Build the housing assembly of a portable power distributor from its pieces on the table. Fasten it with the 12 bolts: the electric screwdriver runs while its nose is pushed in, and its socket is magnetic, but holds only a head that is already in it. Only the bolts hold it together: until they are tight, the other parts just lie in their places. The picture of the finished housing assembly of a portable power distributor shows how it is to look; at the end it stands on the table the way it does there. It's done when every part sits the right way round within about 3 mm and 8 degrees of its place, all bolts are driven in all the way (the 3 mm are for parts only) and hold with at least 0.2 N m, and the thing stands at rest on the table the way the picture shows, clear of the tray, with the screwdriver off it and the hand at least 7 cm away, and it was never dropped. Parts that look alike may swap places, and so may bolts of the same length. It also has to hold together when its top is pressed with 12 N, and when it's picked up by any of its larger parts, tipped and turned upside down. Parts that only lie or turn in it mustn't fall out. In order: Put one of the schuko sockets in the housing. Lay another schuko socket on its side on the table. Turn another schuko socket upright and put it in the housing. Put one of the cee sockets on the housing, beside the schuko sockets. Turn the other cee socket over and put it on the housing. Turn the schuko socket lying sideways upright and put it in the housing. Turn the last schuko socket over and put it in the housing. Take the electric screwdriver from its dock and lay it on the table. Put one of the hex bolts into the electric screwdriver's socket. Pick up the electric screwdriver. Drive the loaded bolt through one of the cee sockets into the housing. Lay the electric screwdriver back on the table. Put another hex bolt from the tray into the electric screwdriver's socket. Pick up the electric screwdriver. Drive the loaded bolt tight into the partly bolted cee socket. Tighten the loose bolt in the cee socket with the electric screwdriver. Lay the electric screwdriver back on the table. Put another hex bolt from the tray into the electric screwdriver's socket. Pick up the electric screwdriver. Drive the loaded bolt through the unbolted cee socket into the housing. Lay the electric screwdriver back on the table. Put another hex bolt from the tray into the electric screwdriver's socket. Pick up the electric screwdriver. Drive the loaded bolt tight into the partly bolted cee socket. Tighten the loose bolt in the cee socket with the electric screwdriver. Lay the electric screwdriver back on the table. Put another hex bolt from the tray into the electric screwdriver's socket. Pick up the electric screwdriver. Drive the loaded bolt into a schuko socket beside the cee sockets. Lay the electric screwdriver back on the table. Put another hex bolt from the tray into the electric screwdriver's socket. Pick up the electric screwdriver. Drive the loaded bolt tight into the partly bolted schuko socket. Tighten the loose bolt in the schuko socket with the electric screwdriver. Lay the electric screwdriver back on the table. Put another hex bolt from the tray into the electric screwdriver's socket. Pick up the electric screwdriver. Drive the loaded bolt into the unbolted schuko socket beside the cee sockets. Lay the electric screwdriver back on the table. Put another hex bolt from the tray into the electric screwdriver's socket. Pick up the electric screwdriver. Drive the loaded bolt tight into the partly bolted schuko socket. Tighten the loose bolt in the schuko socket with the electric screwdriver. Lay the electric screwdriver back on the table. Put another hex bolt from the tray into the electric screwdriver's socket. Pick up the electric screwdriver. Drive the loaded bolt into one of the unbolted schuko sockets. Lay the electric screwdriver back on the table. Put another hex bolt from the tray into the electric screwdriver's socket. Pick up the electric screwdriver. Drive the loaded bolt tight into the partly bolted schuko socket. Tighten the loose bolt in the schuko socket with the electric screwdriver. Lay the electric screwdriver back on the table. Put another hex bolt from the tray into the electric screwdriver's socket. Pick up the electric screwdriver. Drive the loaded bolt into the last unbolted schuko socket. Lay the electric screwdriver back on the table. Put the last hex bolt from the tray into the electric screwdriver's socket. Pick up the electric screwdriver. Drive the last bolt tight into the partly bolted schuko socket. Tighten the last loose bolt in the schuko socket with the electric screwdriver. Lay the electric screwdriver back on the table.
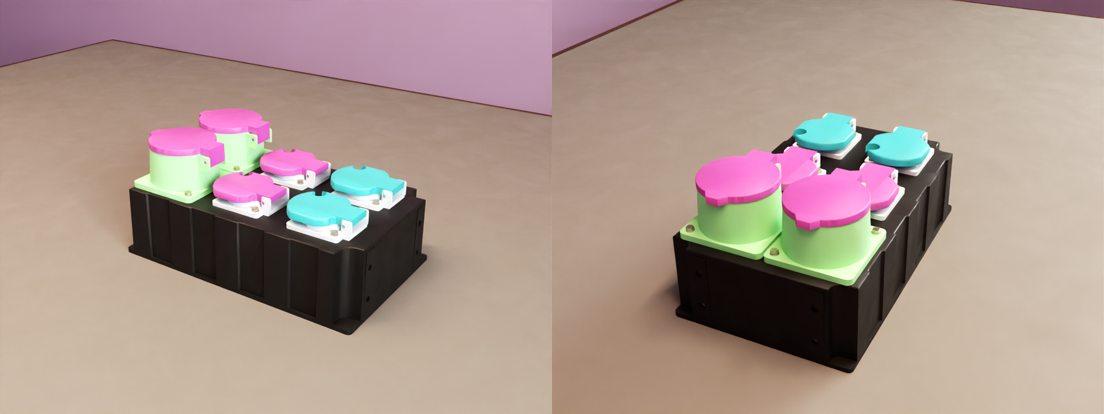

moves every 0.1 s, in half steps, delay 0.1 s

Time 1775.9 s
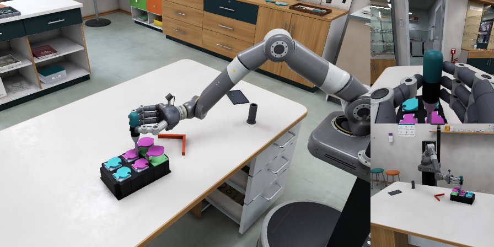C535 R454673493414499450450500586030t500472675i530525678m500525678r470525678e583604522

hold
Rr500487496e502506520
hold
R499492502t500524491
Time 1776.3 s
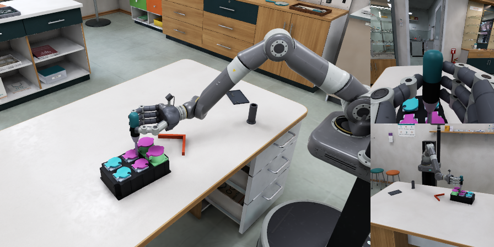C535 R454673493414499450450500586030t500472675i530525678m500525678r470525678e583604524

R496446499
R494430500
R499448502
hold
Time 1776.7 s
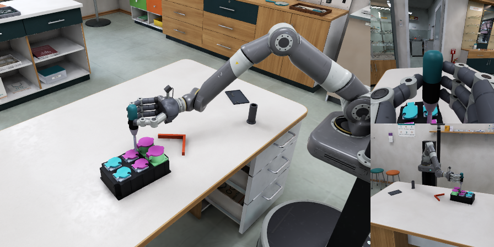C535 R454663493414500450450500586030t500472675i530525678m500525678r470525678e587599524

hold
R500496500
hold
hold
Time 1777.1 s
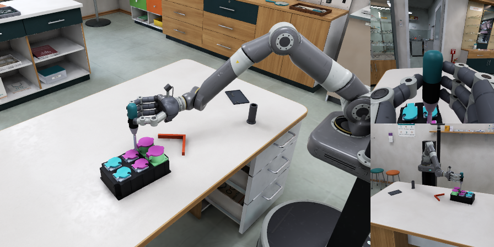C535 R453663493414500450450500586030t500472675i530525678m500525678r470525678e587598524

hold
hold
hold
hold
hold
hold
hold
hold
hold
hold
hold
hold
hold
hold
hold
hold
hold
hold
hold
hold
hold
hold
hold
hold
hold
hold
hold
hold
hold
Rr500486495
hold
hold
hold
hold
hold
hold
hold
hold
hold
hold
hold
hold
hold
hold
hold
hold
hold
hold
hold
hold
hold
hold
hold
hold
hold
hold
hold
hold
hold
hold
hold
Rm500486496
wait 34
R500496500
R486494501
R469494500
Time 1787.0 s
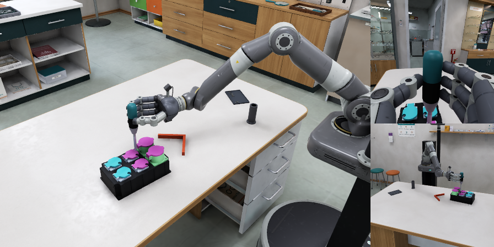C535 R453663493414500450450500586030t500472675i530525678m500525678r470525678e587598524

R451496503
R441496505
R455502504500502500500
R476508504
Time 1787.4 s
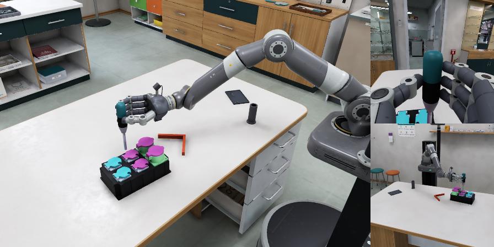C535 R441663494414500449449500586030t500472675i530525678m500525678r470525678e582606523

R493504502
hold
hold
hold
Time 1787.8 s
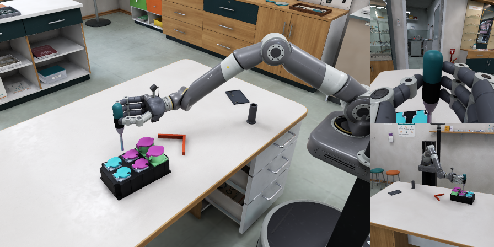C535 R440664494413500450450500587030t500472675i530525678m500525678r470525678e581607523

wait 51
Rr500487496
hold
hold
hold
hold
R502502501
R504510501
R504516501
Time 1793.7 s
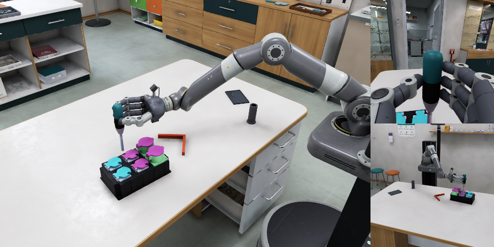C535 R440665494413500450450500587030t500472675i530525678m500525678r470525678e581608523

R503518500
R502516501
R502514501
R502510501
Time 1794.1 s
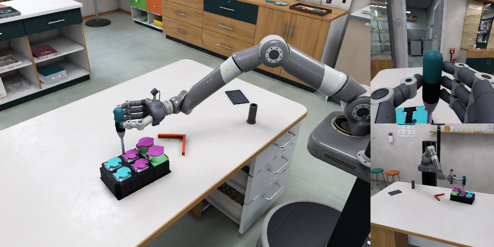C535 R441669494413500450450500587030t500472675i530525678m500525678r470525678e580610523

R501510498
R501510498
R503508500
hold
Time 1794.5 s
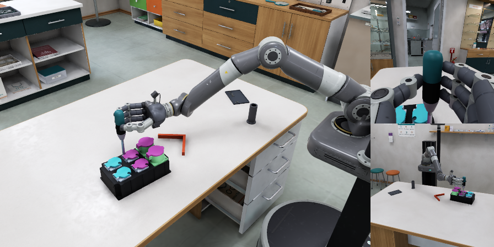C535 R441671494413500450450500587030t500472675i530525678m500525678r470525678e579611523

R502498501
hold
hold
hold
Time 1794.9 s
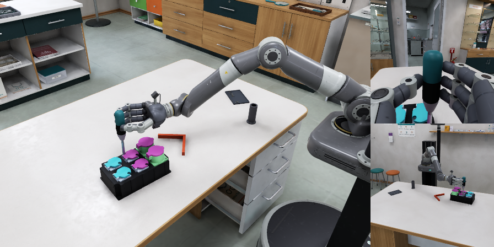C535 R441672494413500450450500587030t500472675i530525678m500525678r470525678e579611524

hold
hold
hold
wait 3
R502504501
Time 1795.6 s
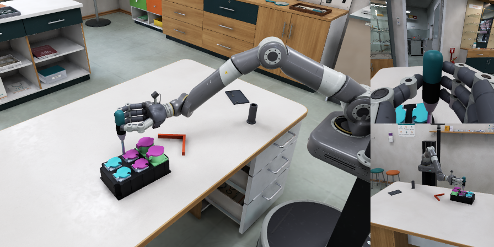C535 R441672494413500450450500587030t500472675i530525678m500525678r470525678e579611524

R503510503
R503516503
R502520501
R500520500
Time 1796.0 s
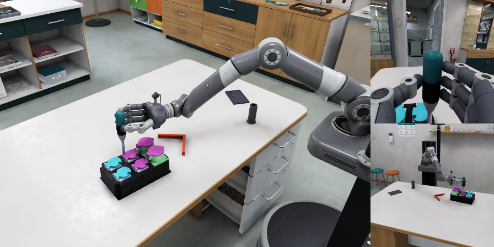C535 R441673494413499450450500587030t500472675i530525678m500525678r470525678e578613524

R500518500
R500520500
R502520501501500496500
R503520500
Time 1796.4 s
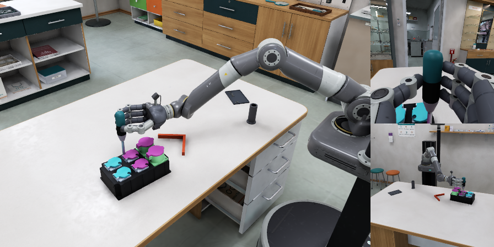C535 R441673494413499450450500587030t500472675i530525678m500525678r470525678e578613524

R500522500
R500522500
hold
hold
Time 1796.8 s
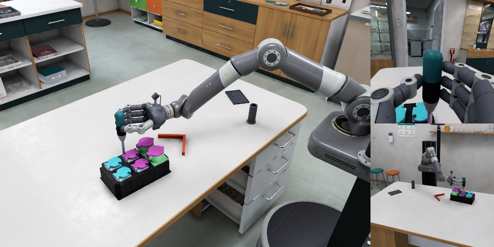C535 R441673494413499450450500587030t500473675i530525678m500525678r470525678e578613524

R502524501m500484495r500484495
Rt500523492r500485495
Rm500485495
hold
